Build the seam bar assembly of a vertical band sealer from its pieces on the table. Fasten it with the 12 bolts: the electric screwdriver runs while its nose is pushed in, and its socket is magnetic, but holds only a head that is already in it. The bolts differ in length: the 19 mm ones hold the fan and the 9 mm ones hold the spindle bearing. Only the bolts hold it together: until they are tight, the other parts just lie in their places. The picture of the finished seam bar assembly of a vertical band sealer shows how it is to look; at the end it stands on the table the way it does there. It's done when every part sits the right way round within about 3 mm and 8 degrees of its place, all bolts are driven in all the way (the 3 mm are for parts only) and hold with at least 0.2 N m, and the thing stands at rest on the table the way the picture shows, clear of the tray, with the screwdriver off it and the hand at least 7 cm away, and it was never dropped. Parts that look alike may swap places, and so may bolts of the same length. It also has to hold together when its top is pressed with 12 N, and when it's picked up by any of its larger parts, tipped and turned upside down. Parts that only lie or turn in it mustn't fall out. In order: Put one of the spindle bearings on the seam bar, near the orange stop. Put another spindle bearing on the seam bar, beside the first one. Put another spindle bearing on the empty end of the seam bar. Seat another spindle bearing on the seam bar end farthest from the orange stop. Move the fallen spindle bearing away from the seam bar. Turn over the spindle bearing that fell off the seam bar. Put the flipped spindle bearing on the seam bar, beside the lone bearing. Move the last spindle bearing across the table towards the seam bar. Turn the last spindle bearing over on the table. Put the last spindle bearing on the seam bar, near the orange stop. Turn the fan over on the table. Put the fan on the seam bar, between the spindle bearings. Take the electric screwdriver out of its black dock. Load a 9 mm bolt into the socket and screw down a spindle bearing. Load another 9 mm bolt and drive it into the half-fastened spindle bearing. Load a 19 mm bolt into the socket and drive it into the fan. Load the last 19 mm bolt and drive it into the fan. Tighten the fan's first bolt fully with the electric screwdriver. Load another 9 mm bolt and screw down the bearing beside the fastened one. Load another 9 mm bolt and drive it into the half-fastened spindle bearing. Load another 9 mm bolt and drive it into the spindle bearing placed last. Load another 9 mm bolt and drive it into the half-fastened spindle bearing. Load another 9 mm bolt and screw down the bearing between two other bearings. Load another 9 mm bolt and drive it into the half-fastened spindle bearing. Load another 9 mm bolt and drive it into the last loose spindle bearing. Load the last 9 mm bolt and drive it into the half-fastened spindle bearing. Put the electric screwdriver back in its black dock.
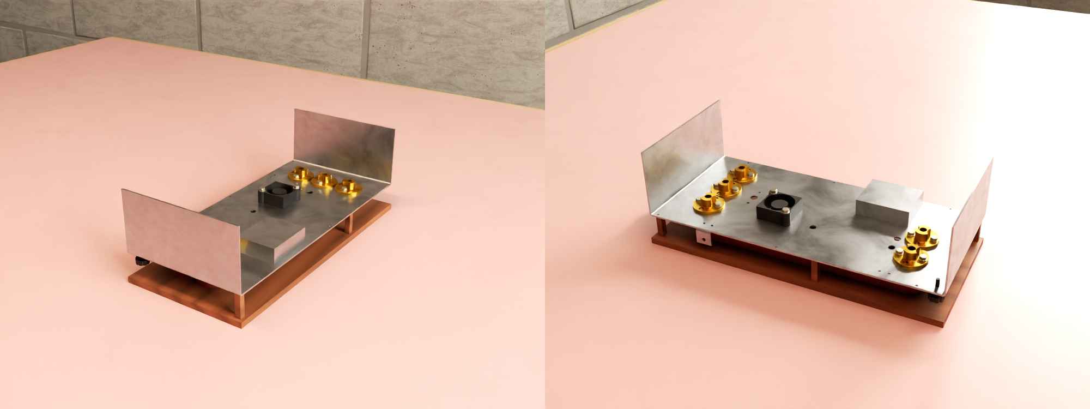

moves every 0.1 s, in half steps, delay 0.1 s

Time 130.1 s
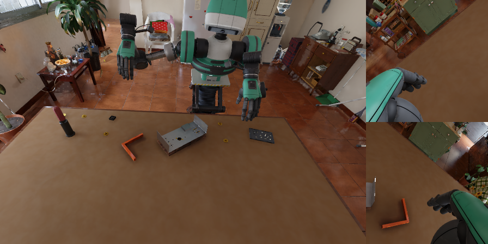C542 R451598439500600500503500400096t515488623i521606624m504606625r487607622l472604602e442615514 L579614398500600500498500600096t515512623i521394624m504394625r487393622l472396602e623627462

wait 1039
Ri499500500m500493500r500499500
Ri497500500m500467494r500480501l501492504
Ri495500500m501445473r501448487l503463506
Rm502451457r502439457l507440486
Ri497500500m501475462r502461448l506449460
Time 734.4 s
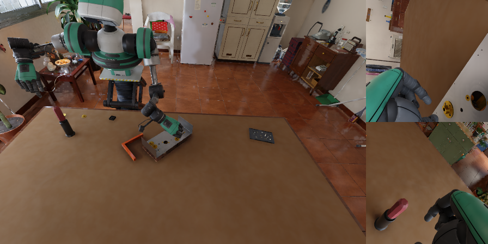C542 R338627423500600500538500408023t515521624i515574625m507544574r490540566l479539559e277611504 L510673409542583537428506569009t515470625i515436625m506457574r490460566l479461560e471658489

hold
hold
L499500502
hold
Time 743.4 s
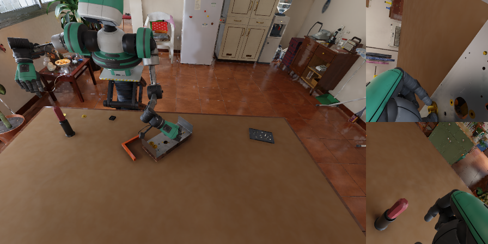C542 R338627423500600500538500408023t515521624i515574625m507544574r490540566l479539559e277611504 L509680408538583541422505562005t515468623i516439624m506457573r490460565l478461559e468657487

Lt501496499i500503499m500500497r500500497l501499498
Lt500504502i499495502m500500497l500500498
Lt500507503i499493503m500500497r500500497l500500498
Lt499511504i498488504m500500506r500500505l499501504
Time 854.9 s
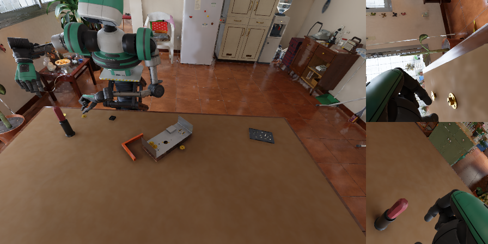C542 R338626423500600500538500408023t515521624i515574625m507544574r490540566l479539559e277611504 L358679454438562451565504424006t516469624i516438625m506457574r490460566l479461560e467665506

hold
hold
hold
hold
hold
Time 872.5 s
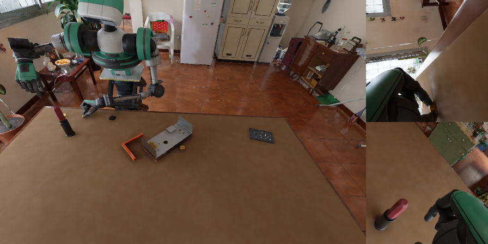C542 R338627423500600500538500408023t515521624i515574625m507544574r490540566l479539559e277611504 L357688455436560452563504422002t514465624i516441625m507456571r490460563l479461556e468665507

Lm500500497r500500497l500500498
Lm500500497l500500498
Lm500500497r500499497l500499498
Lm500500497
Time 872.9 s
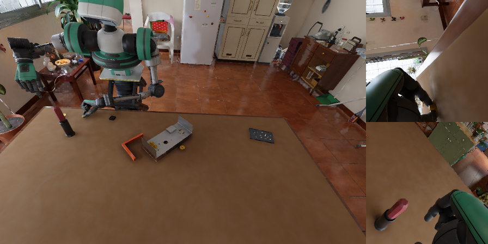C542 R338627423500600500538500408023t515521624i515574625m507544574r490540566l479539559e277611504 L357688455436560452563504422002t514465624i516441625m507456567r491460559l479461553e468665507

Ll500499499
Li502511496m500499498r499499499l500499499
Lt502490497i501509497r499499499
L499496502t502492498i501507498l500499499
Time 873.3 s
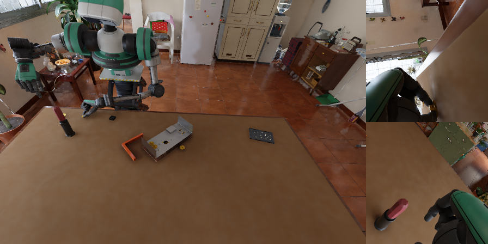C542 R338627423500600500538500408023t515521624i515574625m507544574r490540566l479539559e277611504 L357688455436560452563504422002t514465624i516441625m507456563r490458557l479459552e468665507

L499494502t502493498i501506498r500499499
L500494500i501505498m500500501r500499500
Lt501494498m500500502r500500501l500500501
L500496500i500505499l500500502
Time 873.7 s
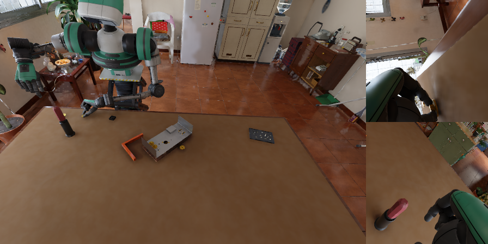C542 R338627423500600500538500408023t515521624i515574625m507544574r490540566l479539559e277611504 L357687455436560452563504422002t515465624i516440625m507455563r490458557l479459551e468665507

L500498500t500496499m500501502r500500502l500501502
hold
Lm500500502r500500501l501501501
Lr500501501l501500501
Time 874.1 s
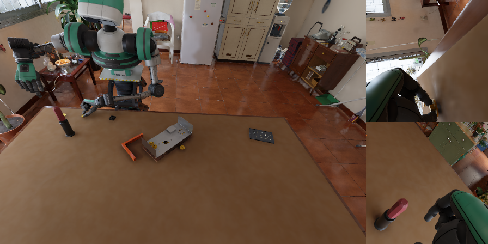C542 R338627423500600500538500408023t515521624i515574625m507544574r490540566l479539559e277611504 L357687455436560452563504422002t515465624i516440626m507456566r490458559l478460553e468665507

Li501504499
Lm500500501l500500501
Lr500500501
hold
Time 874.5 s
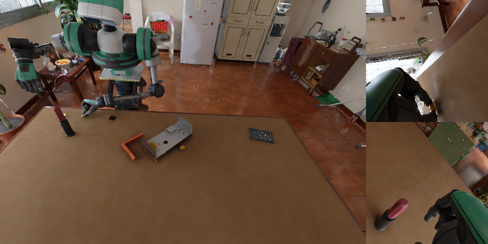C542 R338627423500600500538500408023t515521624i515574625m507544574r490540566l479539559e277611504 L357687455436560452563504422003t515465624i516440626m507456567r490459560l479460554e468665507

hold
hold
hold
Lt500496499
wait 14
Li500505498
hold
hold
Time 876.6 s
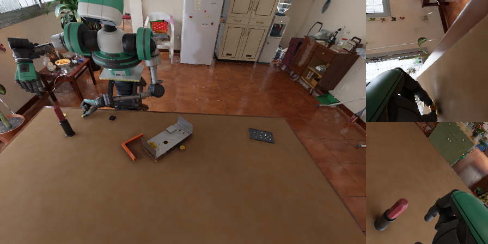C542 R338627423500600500538500408023t515521624i515574625m507544574r490540566l479539559e277611504 L357687455436560452563504422003t515466624i516441625m507456567r490459560l478460554e468665507

hold
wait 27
Lt499496499
hold
hold
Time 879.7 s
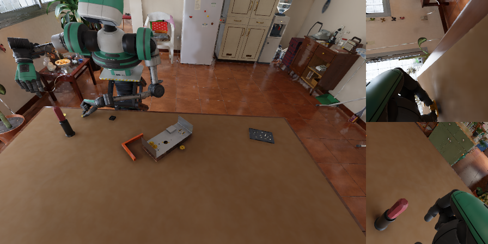C542 R338627423500600500538500408023t515521624i515574625m507544574r490540566l479539559e277611504 L357687455436560452563504422003t514466624i516441625m507456567r490459560l478460554e468665507

hold
Lt501495499
hold
hold
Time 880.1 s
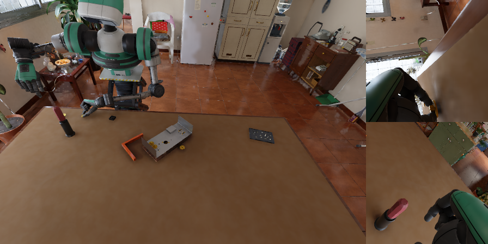C542 R338627423500600500538500408023t515521624i515574625m507544574r490540566l479539559e277611504 L357687455436560452563504422003t514466625i516441625m507456567r490459560l478460554e468665507

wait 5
Li501504499
hold
hold
hold
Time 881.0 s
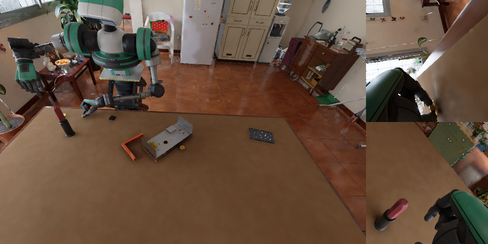C542 R338627423500600500538500408023t515521624i515574625m507544574r490540566l479539559e277611504 L357687455436560452563504422003t514466625i516441625m507456567r490459560l478460554e468665507

hold
hold
hold
Lt501496499
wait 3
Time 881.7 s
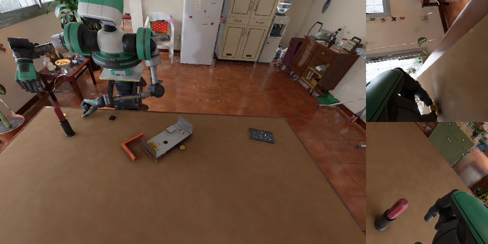C542 R338627423500600500538500408023t515521624i515574625m507544574r490540566l479539559e277611504 L357687455436560452563504422003t514466625i516440625m507456567r490459560l478460554e468665507

Li500504499
hold
hold
hold
hold
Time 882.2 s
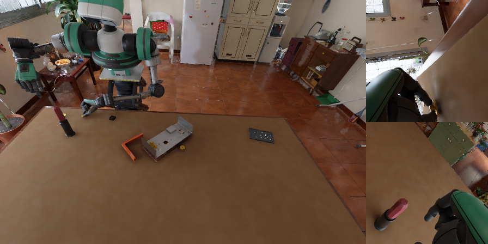C542 R338627423500600500538500408023t515521624i515574625m507544574r490540566l479539559e277611504 L357687455436560452563504422003t514466625i516440625m507456567r490459560l478460554e468665507

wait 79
L504488501501498498500
L511470498501494496500
L529462493501488491500
L552472491504478483500
L567482489506470480500
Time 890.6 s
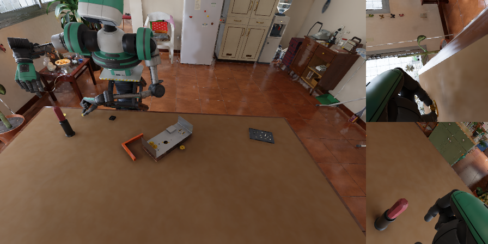C542 R338627423500600500538500408023t515521624i515574625m507544574r490540566l479539559e277611504 L359682454440562450566503425003t514466625i516440625m507456567r490459560l478460554e469665506

L571484487505466477500e527500525
L572484485505466477500
L573488484505466477500
L573490484504466479500
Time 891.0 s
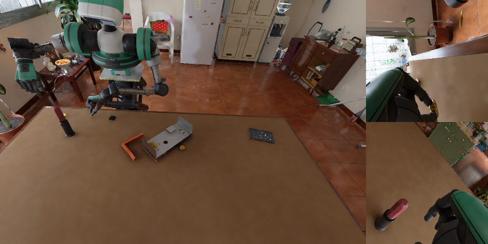C542 R338627423500600500538500408023t515521624i515574625m507544574r490540566l479539559e277611504 L374679452462572442580495441003t514466625i516440625m507456567r490459560l478460554e475664511

L569490486505464482500
L565488485504462483500e506502523
L563490484506462484500
L563488482503462485500
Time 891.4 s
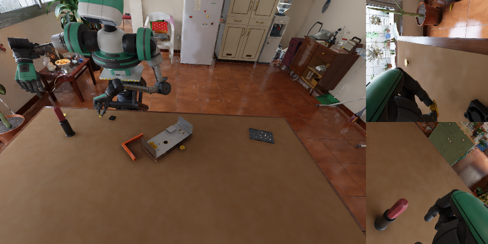C542 R338627423500600500538500408023t515521624i515574625m507544574r490540566l479539559e277611504 L389678449486577438591485462003t514466625i516440625m507456567r490459560l478460554e479664514

L563490484503462485500
L563490484503462485500
L563492484504462486500
L563492484504462486500
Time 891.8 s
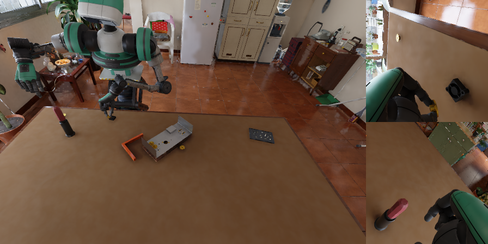C542 R338627423500600500538500408023t515521624i515574625m507544574r490540566l479539559e277611504 L403676445510579440596477486003t514466625i516440625m507456567r490459560l478460554e479664517

L560492485502460489500e494504508
L562492483499460490500
L562494486499460490500
L562492486499460490500
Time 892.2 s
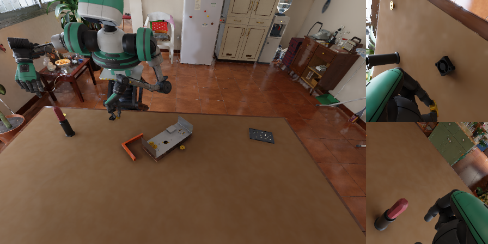C542 R338627423500600500538500408023t515521624i515574625m507544574r490540566l479539559e277611504 L417674442532579447595470512003t514466625i516440625m507456567r490459560l478460554e479664518

L560492485501460491500
L560494482501462491500
L563496482501462491500
L562498483498460492500e493502503
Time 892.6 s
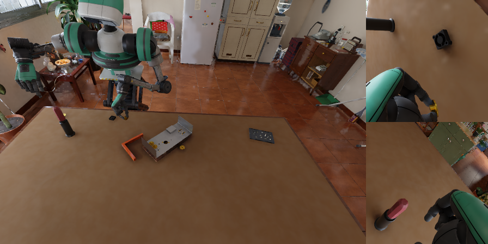C542 R338626423500600500538500408023t515521624i515574625m507544574r490540566l479539559e277611504 L430673440549577459586464536003t514466625i516440625m507456567r490459560l478460554e479664518

L560498485496460492500
L559500487496460492500
L560500485496460492500
L560500482494460494500
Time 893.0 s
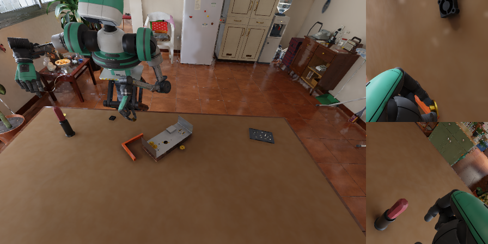C542 R338626423500600500538500408023t515521624i515574625m507544574r490540566l479539559e277611504 L443673437563573473571461559003t514466625i516440625m507456567r490459560l478460554e478664519

L560498482494462494500
L562498483494462494500
L562498483494460494500
L561500480493460493500t500496499
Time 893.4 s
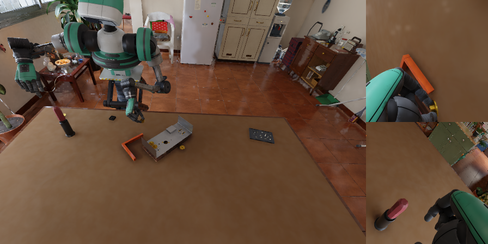C542 R338627423500600500538500408023t515521624i515574625m507544574r490540566l479539559e277611504 L454673435570570487553461575003t514466625i516440625m507456567r490459560l478460554e478664518

L561500480491462492500
L562502483491462492500
L562502486490462493500
L560500485488462492500
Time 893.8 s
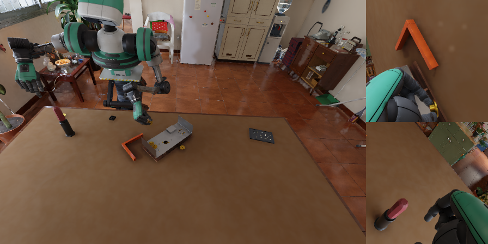C542 R338627423500600500538500408023t515521624i515574625m507544574r490540566l479539559e277611504 L468673431574566506525464590003t514466625i516440625m507456567r490459560l478460554e478664515

L562498483488464492500
L563498482488464492500
L563500482488462492500
L562502483488462492500
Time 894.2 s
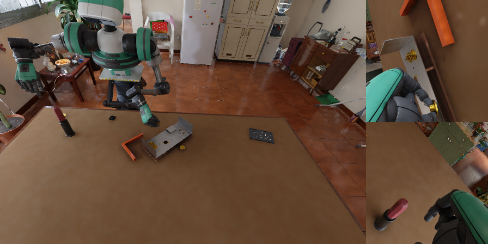C542 R338627423500600500538500408023t515521624i515574625m507544574r490540566l479539559e277611504 L481673429574564521499470595003t514466625i516440625m507456567r490459560l478460554e477664512

L563500484488462492500
L562500486488464489500
L565500485486464488500
L562502486484466487500
